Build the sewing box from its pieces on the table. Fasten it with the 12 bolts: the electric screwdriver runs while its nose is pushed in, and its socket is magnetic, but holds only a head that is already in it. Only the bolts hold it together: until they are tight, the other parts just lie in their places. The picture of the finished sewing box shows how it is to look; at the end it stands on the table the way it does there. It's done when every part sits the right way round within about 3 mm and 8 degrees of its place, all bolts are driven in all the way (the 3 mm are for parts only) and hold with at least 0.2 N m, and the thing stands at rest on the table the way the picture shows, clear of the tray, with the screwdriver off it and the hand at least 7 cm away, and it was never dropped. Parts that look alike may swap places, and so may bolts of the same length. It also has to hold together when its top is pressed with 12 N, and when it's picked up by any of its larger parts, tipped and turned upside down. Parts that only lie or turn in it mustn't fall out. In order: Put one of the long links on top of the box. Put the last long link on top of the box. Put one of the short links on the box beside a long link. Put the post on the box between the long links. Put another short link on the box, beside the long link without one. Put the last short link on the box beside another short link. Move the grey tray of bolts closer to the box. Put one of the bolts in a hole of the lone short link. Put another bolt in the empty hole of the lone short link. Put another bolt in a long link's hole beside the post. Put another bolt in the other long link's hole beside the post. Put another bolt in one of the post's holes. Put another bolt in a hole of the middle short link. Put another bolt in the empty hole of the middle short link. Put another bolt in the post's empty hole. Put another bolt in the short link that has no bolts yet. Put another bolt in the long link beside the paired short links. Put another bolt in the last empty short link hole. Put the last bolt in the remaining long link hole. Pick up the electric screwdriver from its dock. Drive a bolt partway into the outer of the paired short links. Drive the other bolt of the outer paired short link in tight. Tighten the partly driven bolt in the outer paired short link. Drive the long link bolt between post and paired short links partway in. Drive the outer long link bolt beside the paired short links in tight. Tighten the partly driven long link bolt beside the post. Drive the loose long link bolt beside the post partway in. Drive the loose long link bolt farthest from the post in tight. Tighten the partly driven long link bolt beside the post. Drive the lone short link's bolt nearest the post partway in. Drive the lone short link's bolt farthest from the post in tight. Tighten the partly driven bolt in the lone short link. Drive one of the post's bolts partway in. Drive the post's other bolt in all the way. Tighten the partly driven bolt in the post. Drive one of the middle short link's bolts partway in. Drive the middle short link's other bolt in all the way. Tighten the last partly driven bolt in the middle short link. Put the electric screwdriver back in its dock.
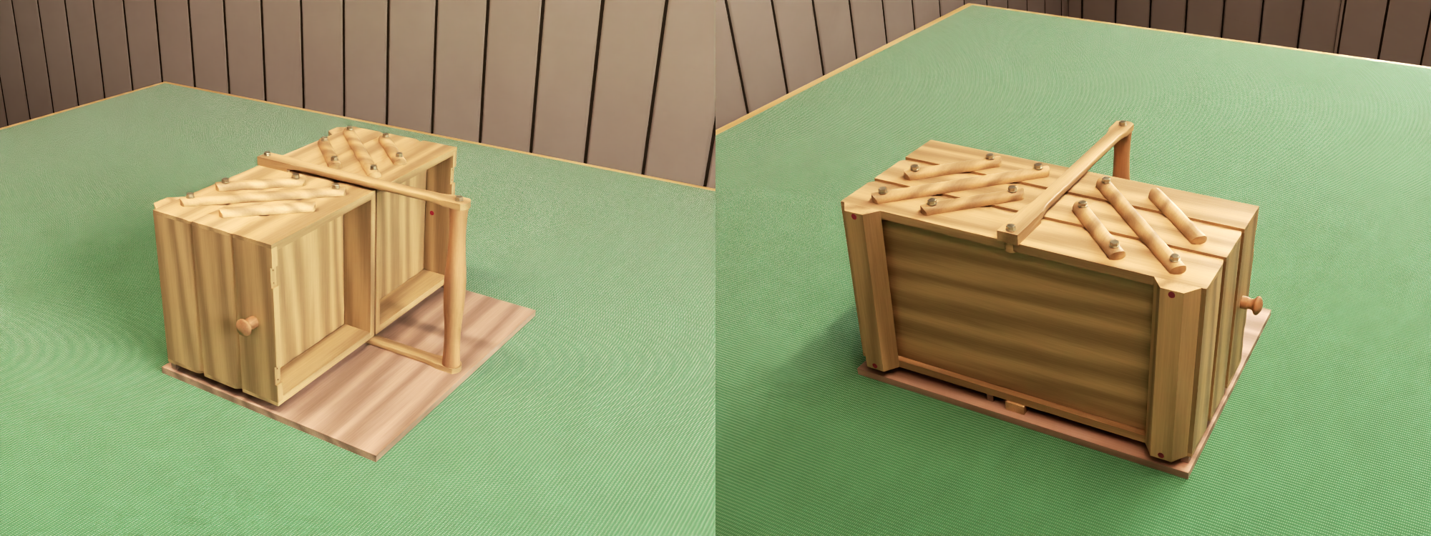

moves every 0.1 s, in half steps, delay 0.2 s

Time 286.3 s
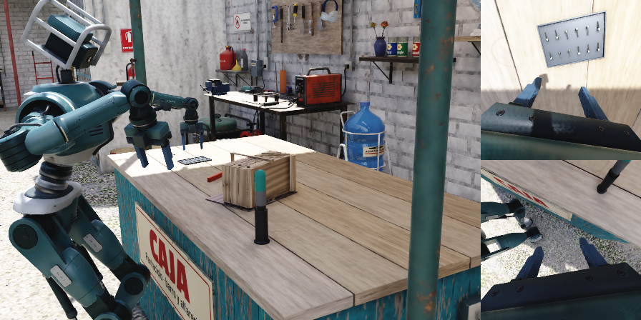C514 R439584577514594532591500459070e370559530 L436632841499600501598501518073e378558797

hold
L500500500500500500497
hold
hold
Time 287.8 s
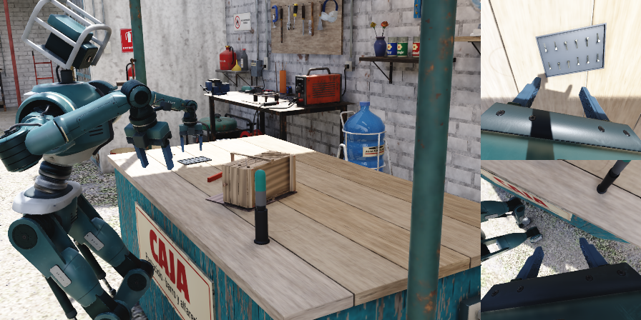C514 R439584577514594532591500459070e370559530 L435633843500600501598500519075e379558797

B491516499
B488521499
B485525499
B483529499
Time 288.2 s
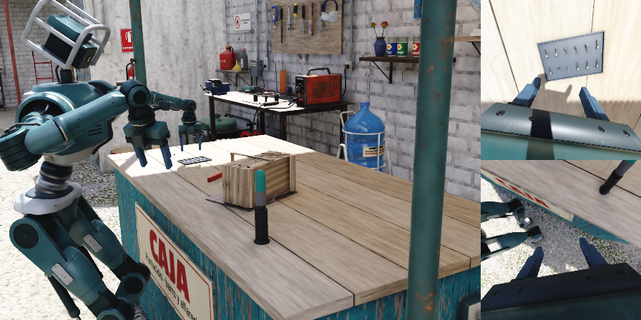C514 R436584582514594532591500459070e367559536 L433633848500600501598500519075e376558803

B481532499
B480535499
B479537499
B478538498
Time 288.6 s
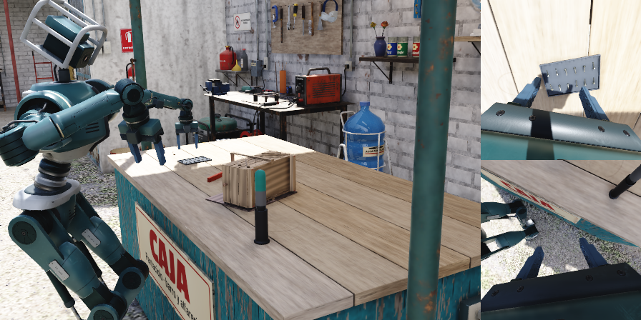C514 R430584595514594532591500459070e360559550 L427633861500600501598500518075e370558817

B477538498
B477538498
B478538499
B479536499
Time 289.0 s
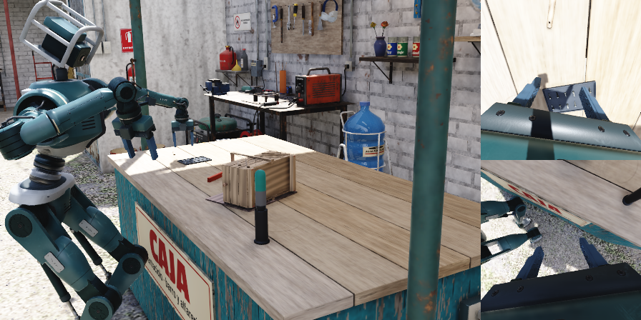C514 R421584611514594531591500459070e351559566 L420633877500600501598500518075e362558833

B481534499
B482531499
B484527499
B486523499
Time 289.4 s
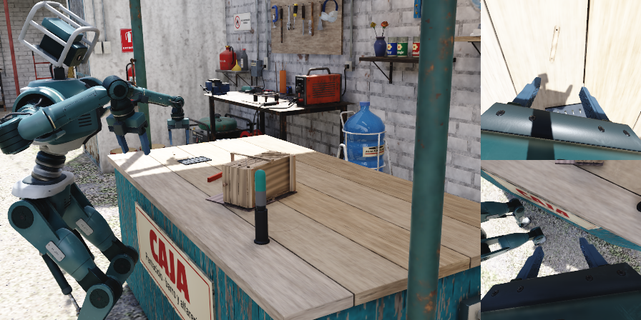C514 R413584626515594531591500458070e343559581 L413633892500600501598500518075e355558848

B489519499
B492514499
B495509500
hold
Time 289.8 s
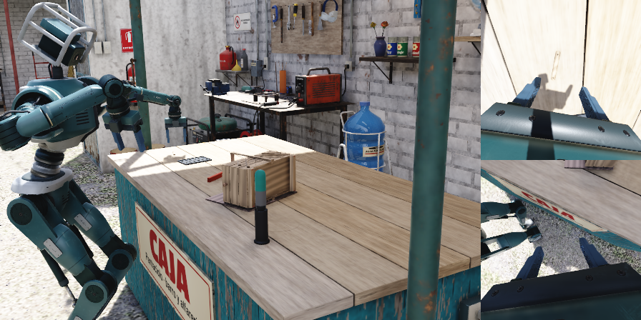C514 R408584636515594531591500458070e339559590 L408633902500600501598500517075e352558857

hold
hold
hold
hold
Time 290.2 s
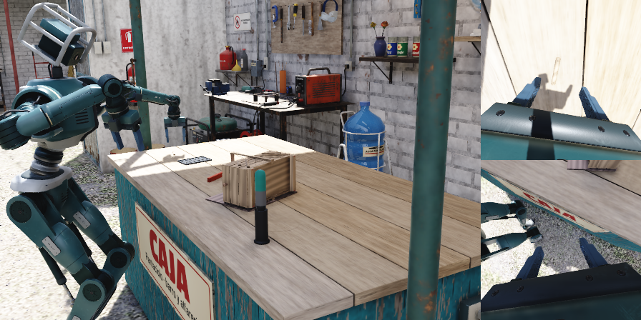C514 R408584637515594531591500458070e338559591 L408633903500600501598500517075e351558858

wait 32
L500502500500500500491
L497508500
L493514501500500500479
L491520502500498500500
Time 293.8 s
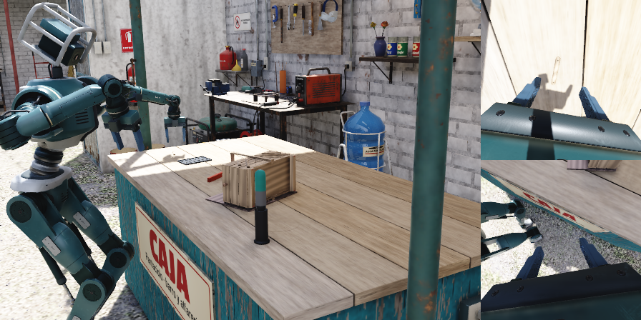C514 R408584637515594531591500458070e338559591 L408634903500600501598500517070e351558858

L490524501500498500484
L490526501
L489526502500498500486
L490528504
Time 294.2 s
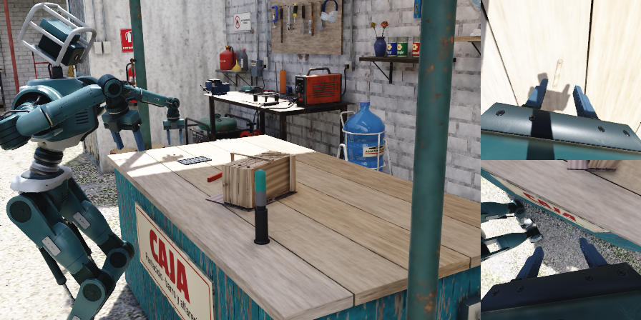C514 R408584637515594531591500458070e338559591 L406638903500600501598500518042e351559858

L491532502500500500495
L494534502500500500500
L496532501
L498526501
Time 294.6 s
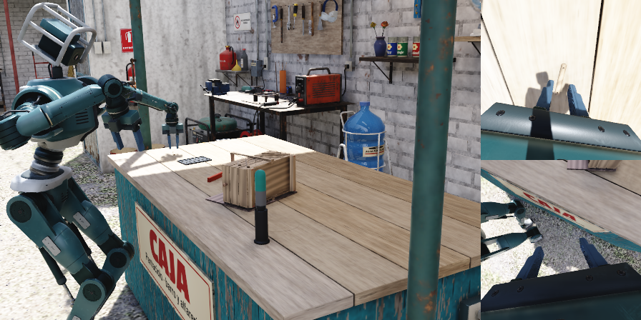C514 R408584637515594531591500458070e338559591 L404644904500600501598500519028e353560857

L500520503
L501512502
hold
L500500500
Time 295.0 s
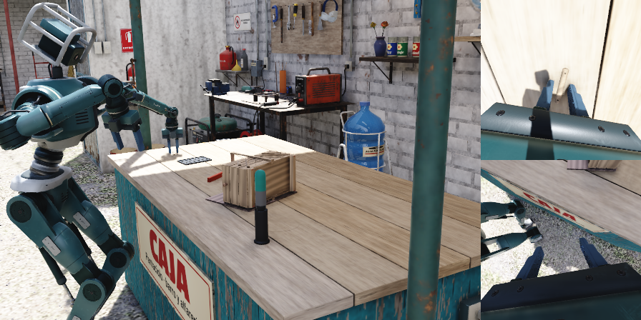C514 R408584637515594531591500458070e338559591 L403649904500600501598500519028e356561857

L500500500500500500472
hold
hold
hold
